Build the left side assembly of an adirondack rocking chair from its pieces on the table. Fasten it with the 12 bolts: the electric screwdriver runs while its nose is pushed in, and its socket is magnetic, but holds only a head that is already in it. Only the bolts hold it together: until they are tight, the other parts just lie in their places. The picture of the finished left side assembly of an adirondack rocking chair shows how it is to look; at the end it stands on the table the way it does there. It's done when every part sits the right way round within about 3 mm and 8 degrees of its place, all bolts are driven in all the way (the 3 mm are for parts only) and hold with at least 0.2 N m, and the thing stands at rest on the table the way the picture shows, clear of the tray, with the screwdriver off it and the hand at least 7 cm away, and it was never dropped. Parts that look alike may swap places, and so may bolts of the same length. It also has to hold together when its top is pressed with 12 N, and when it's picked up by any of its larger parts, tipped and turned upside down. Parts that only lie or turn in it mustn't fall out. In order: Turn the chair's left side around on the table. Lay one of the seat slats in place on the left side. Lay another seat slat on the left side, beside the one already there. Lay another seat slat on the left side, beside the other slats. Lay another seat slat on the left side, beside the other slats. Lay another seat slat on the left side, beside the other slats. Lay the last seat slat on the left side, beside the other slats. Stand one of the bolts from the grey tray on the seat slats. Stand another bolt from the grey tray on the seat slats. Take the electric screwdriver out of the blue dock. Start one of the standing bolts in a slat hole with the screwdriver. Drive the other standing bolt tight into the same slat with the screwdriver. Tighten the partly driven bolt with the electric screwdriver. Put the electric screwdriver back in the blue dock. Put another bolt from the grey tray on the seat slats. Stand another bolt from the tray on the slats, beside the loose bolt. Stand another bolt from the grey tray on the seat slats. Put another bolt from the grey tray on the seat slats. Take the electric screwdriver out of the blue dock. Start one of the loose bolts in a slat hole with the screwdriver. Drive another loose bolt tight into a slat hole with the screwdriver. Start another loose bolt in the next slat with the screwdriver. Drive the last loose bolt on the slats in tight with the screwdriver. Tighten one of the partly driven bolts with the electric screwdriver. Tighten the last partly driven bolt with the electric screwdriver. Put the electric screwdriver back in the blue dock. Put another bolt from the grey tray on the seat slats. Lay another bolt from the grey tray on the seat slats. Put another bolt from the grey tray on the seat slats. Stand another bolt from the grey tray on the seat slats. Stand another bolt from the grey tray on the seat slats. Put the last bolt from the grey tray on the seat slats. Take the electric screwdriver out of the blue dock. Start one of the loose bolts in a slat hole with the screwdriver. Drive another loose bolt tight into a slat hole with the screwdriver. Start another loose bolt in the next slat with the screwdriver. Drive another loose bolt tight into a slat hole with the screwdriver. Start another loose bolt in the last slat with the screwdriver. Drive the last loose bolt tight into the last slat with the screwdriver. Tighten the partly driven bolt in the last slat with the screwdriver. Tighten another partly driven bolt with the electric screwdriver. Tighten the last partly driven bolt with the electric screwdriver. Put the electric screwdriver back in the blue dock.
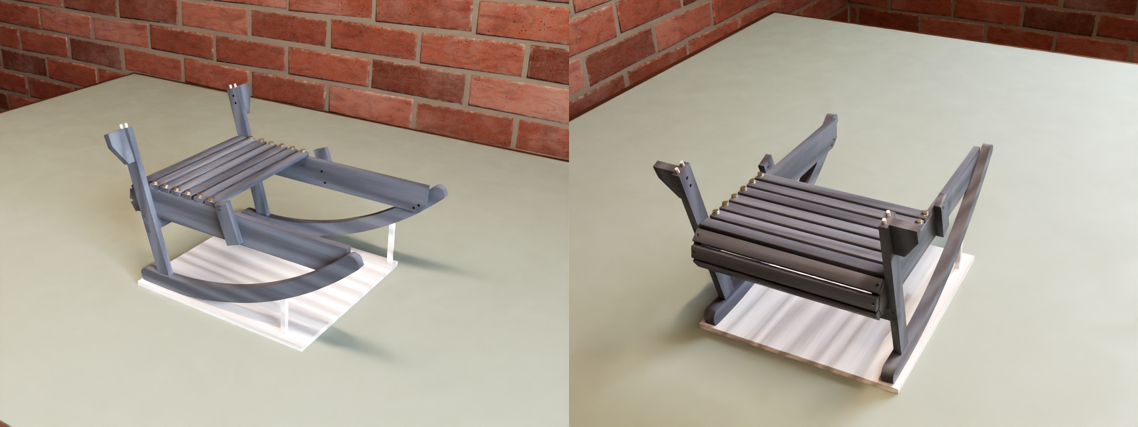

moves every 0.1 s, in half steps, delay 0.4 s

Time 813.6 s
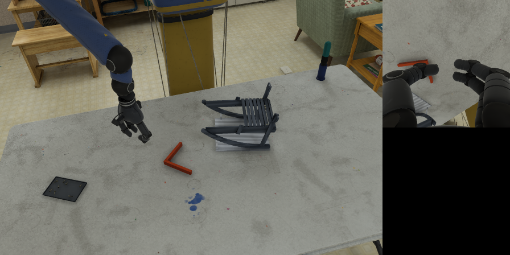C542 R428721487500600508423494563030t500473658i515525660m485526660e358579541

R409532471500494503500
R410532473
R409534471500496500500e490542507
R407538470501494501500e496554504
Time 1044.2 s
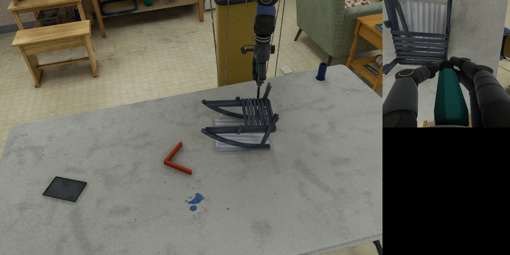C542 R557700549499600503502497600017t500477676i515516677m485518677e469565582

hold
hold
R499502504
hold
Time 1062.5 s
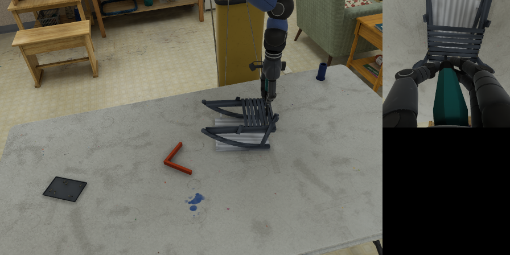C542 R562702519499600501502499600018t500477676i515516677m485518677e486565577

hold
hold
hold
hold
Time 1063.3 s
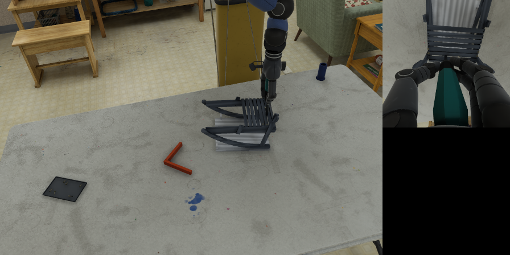C542 R562702519499600501502499600018t500477676i515516677m485518677e486565577

R500498503
R500494503
R502490504
R502484504
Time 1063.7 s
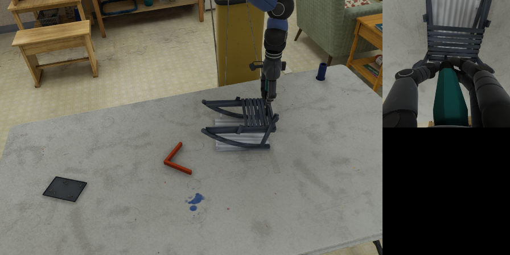C542 R562702519499600501502499600018t500477676i515516677m485518677e486565577

R501476501
R501470501
R499470499
R493472487
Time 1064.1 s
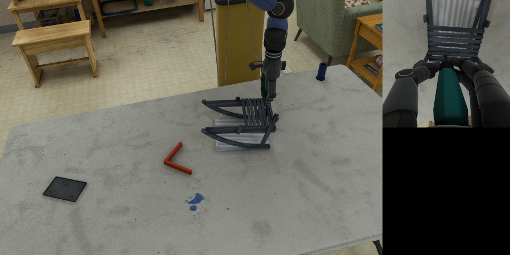C542 R562701519499600501502499600018t500477676i515516677m485518677e486564577

R485480475e510494498
R478486465501500501500
R472488457
R469492457
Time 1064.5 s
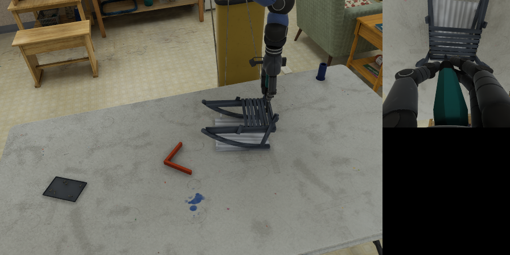C542 R562697519499600501502499600018t500477676i515516677m485518677e485562577

R474492464
R481492474
R491492486
R497494497
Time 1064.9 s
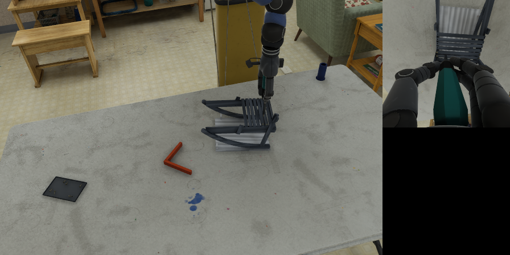C542 R557694511499600502502498600018t500477676i515516677m485518677e486560577

hold
hold
hold
hold
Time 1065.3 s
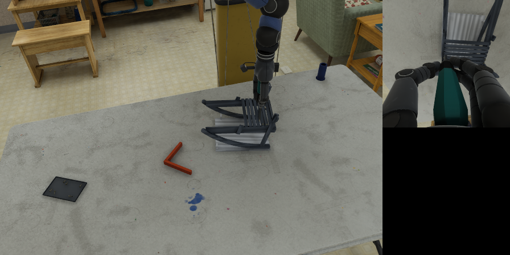C542 R552694505499600502502498600018t500477676i515516677m485518677e487561577

hold
hold
hold
hold
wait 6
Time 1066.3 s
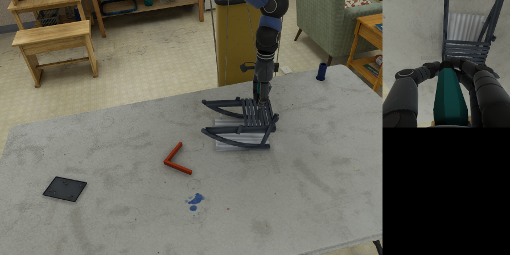C542 R552694505499600502502498600018t500477676i515516677m485518677e487561577

hold
hold
hold
hold
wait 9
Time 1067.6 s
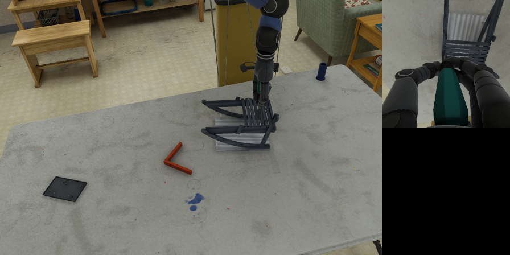C542 R552694505499600502502498600018t500477676i515516677m485518677e487561577

hold
hold
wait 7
R501496501
R501500501
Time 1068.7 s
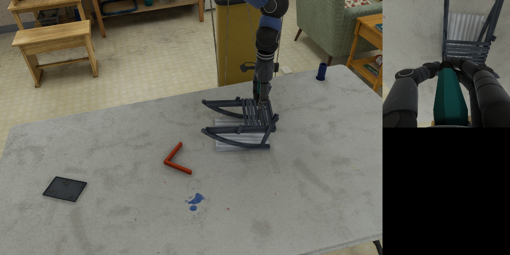C542 R552694505499600502502498600018t500477676i515516677m485518677e487561577

R502504504
R502510504
R502512504
R502510504
R500504503
R500502503
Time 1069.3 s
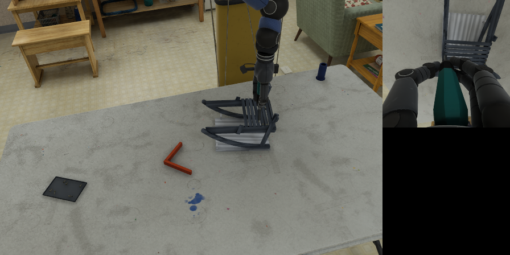C542 R552695505499600502502498600018t500477676i515516677m485518677e487561577

hold
R502500504
hold
hold
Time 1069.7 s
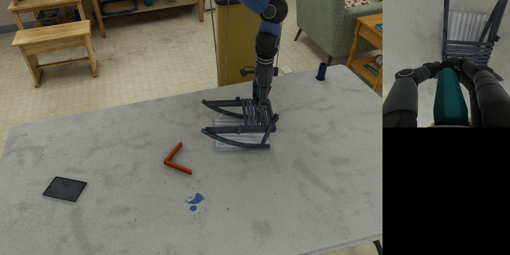C542 R552698505499600502502498600018t500477676i515516677m485518677e487563576

hold
hold
hold
hold
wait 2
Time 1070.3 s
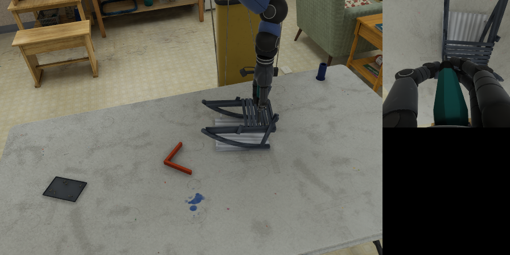C542 R552698505499600502502498600018t500477676i515516677m485518677e487564576

hold
hold
hold
hold
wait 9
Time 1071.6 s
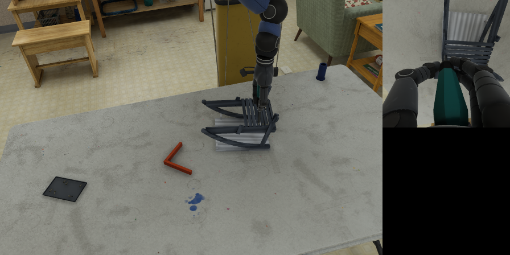C542 R552698505499600502502498600018t500477676i515516677m485518677e487564576

R500498503
R501496501
R501494501
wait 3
R503496503
hold
R501498501
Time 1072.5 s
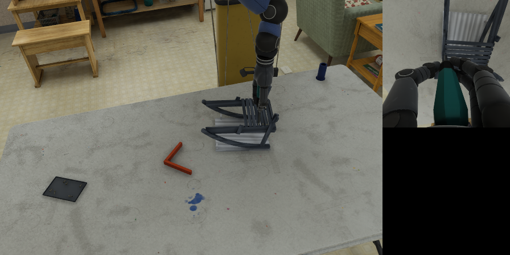C542 R552698504499600502502498600018t500477676i515516677m485518677e487564576

hold
hold
R502494504
hold
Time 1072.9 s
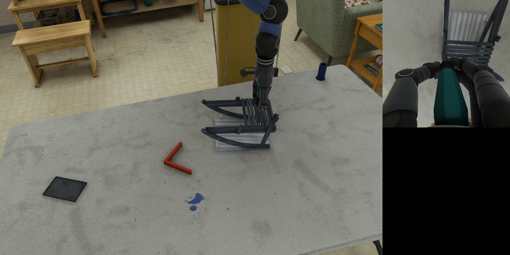C542 R552699504499600502502498600018t500477676i515516677m485518677e488564576

hold
hold
hold
Rm500483493
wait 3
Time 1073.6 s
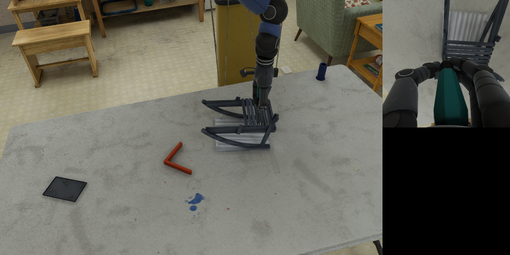C542 R552699504499600502502498600018t500477676i515516677m485518677e488564576

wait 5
R502496504
R502498504
R503498503
hold
R503496503
R503496503
R503498500i500485494
R501500501
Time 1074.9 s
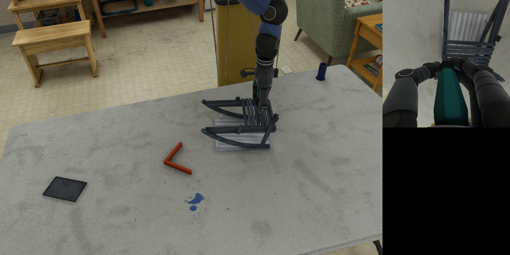C542 R552699504499600502502498600018t500477676i515516677m485518677e488564576

R503500503
hold
R503498506
R500498506
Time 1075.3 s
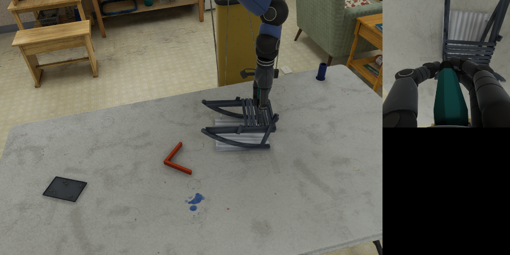C542 R552700504499600502502498600018t500477676i515516677m485518677e488565576

hold
R499500504e507504498
R500500503
hold
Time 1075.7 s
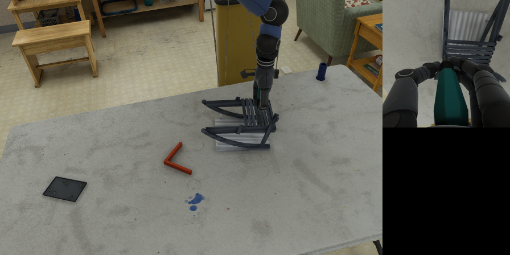C542 R553700504498600502502498600018t500477676i515516677m485518677e488565576

hold
R501498501
hold
R503500503
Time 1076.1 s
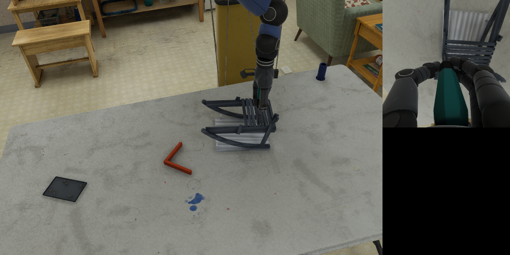C542 R552700504499600502502498600018t500477676i515516677m485518677e488564576

hold
hold
R502500504
hold
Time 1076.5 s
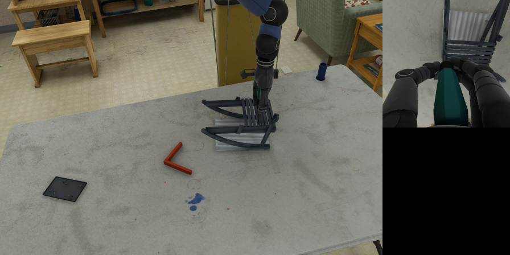C542 R552700504499600502502498600018t500477676i515516677m485518677e489564576

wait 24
R501502501
hold
R502502504
hold
R502502504
hold
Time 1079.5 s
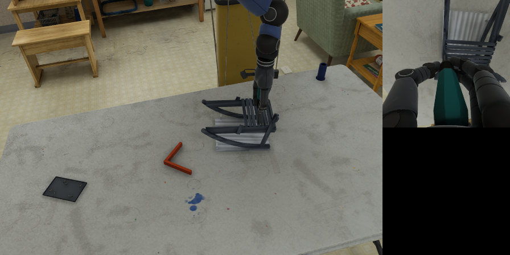C542 R552700504498600502502498600017t500477676i515516677m485518677e489565576

hold
hold
hold
R502502504
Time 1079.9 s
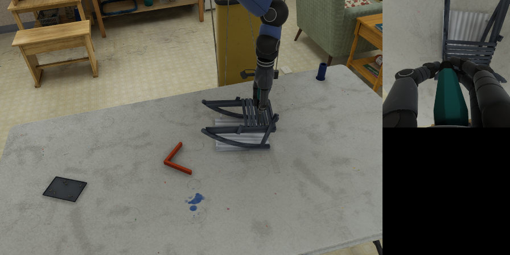C542 R552701504498600502502498600017t500477676i515516677m485518677e489565576

hold
hold
hold
hold
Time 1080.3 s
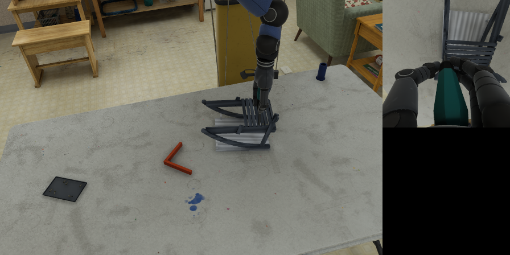C542 R552701504498600502502498600017t500477676i515516677m485518677e489565576

hold
hold
hold
hold
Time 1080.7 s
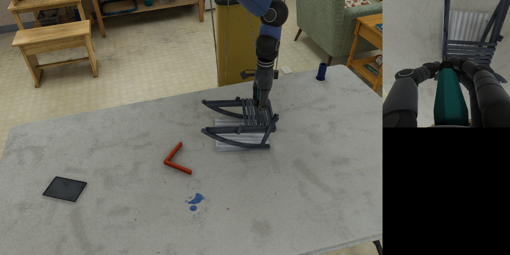C542 R552701504498600502502498600017t500477676i515516677m485518677e489565576

hold
hold
hold
hold
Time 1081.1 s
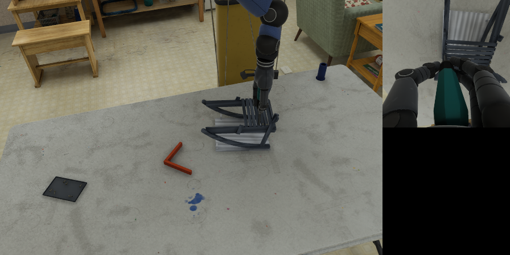C542 R552701504498600502502498600017t500477676i515516677m485518677e489565576

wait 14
R502498504499500499500
R500498517486500500500
R501498531470500499500
R501502542462500500500
R501504545460500498500e427522516
R501506542462500500500
R501508540462500500500t500522491
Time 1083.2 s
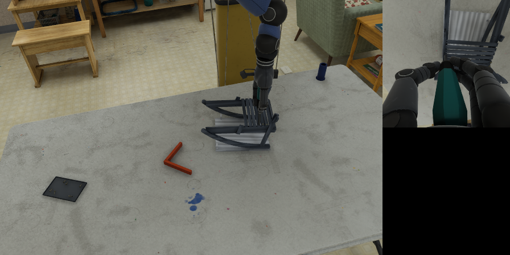C542 R552701505498600498502502600017t500477676i515516677m485518677e486564577

R504502528473500499500
R502494513
R502492504t500521491
hold
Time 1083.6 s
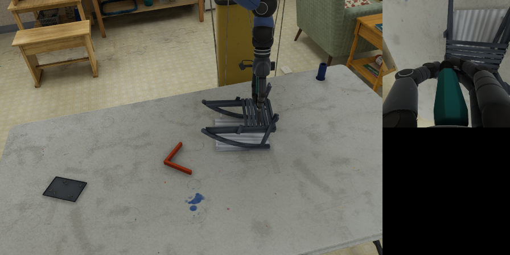C542 R553701512498596473502527596018t500477676i515516677m485518677e471565581

hold
hold
hold
hold
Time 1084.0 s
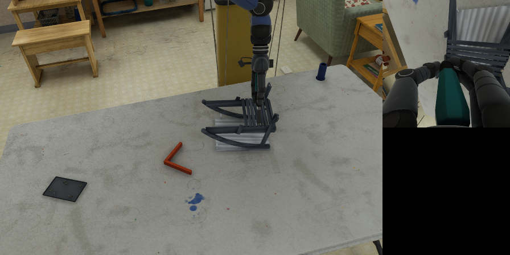C542 R553702516498591458502542591018t500477676i515517677m485518677e468566582

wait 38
R502494504
R502490504
R503488506
R506486511506500500500
R510482518511500500500
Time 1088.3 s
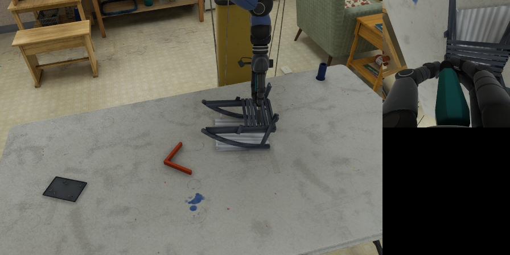C542 R553702516498591459502541591018t500477676i515517677m485518677e467566582

R516476524514500500500
R522476529521500501500
R526476533527500501500
R526476536530500501500
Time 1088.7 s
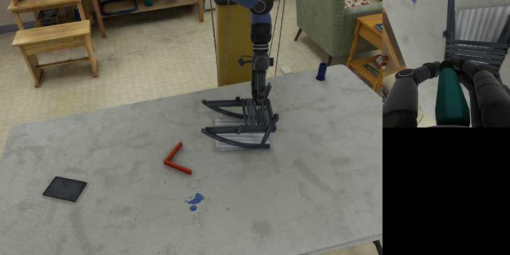C542 R553701517498592460502540592018t500477676i515517677m485518677e467565582

R525478538531500502500
R524480536530500501500
R522484529525500499500
R516486521520502499500
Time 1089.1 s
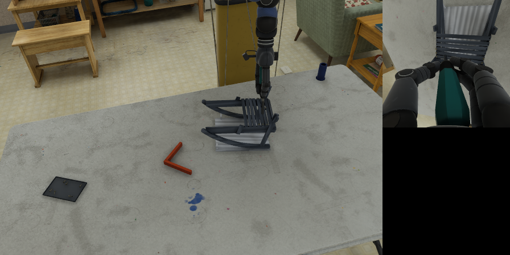C542 R558697523499597476502524597018t500477676i515517677m485518677e471562581

R510490515514500502500
R507492510507500501500
hold
hold
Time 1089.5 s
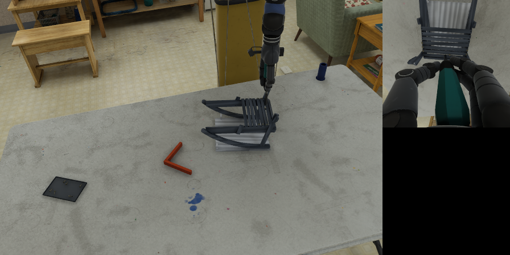C542 R562694530499600494502506600018t500477676i515517677m485518677e476562579

hold
hold
R503494503
hold
hold
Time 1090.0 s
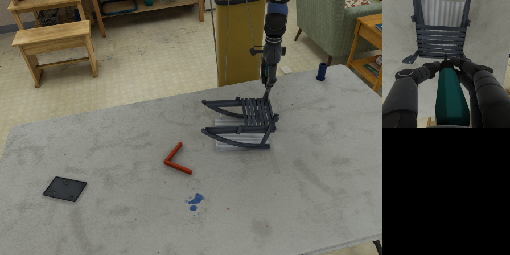C542 R564694532499600501502499600018t500477676i515517677m485518677e479562579

hold
hold
hold
hold
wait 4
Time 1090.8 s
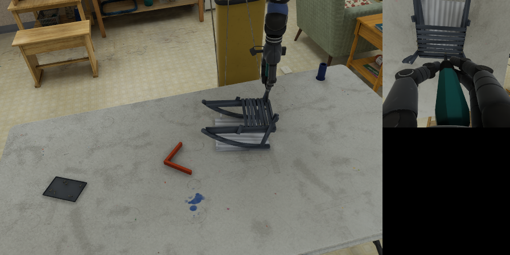C542 R564693532499600501502499600018t500477676i515517677m485518677e479562579

hold
hold
hold
hold
hold
hold
hold
hold
hold
hold
Ri500484493
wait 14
R500500503
R500504503501500501500
R499512501
R499518501503500500500
R499522504
R500518503
R500510503
R502504504
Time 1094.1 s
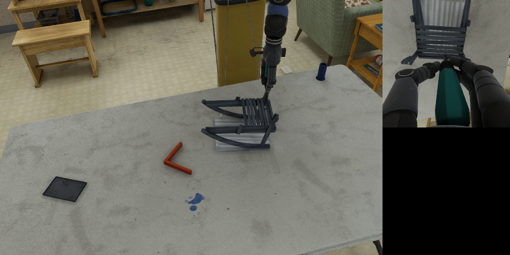C542 R563695532498600502502498600018t500477676i515517677m485518677e479563578

R503502503
R503502503
R503502503
R500504503
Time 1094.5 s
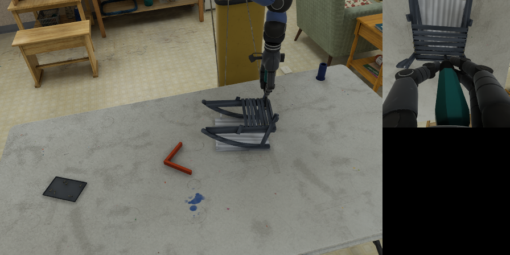C542 R563700532498600503502497600018t500477676i515517677m485518677e480566578

hold
R500504503
hold
hold
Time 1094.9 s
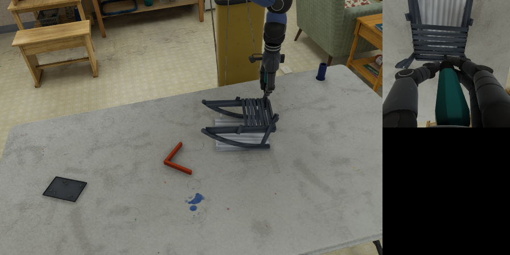C542 R563701532499600503502497600017t500477676i515516677m485518677e480567578

hold
hold
hold
hold
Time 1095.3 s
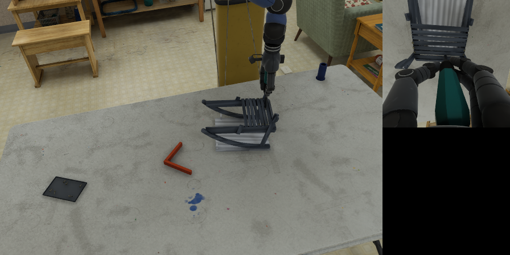C542 R563702532499600503502497600017t500477676i515516677m485518677e480567578

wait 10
R500498503
R502494504
R502490504
R502482504
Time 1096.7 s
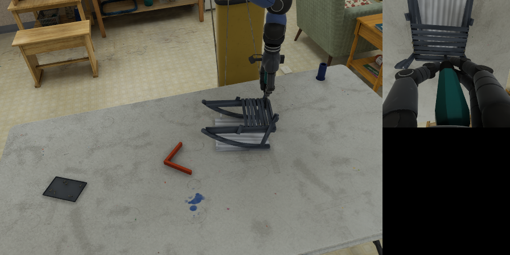C542 R563702532499600503502497600017t500477676i515516677m485518677e480568578

R502474504e503486500
R500472506
R499472507
R492474517
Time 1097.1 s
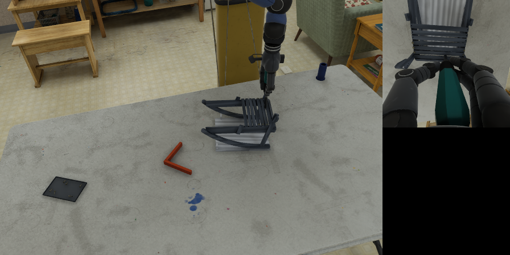C542 R563701532499600503502497600017t500477676i515516677m485518677e480567578

R484474529
R476480543
R470482552
R469486553e458494515
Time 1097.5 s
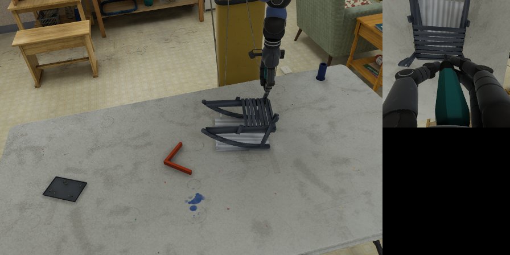C542 R563697533499600503502497600017t500477676i515516677m485518677e479564578

R473490552
R481494540
R488496524
R496498513
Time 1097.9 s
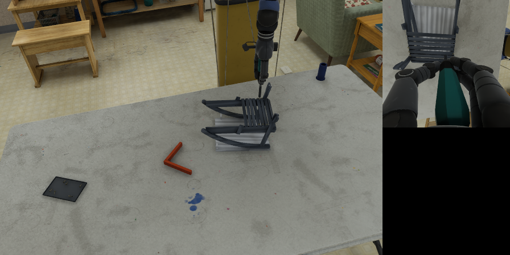C542 R557693542499600502502498600017t500477676i515516677m485518677e470562581

R500498506503498500500
hold
hold
hold
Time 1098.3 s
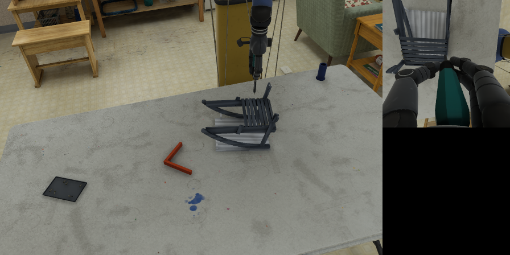C542 R553692549499600502502498600017t500477676i515516677m485518677e464561584

R503494503
hold
hold
hold
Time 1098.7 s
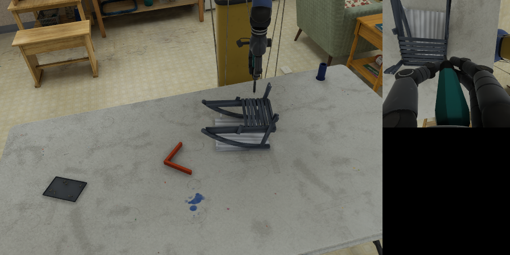C542 R553693549499600503502497600017t500477676i515516677m485518677e464561584

hold
hold
hold
hold
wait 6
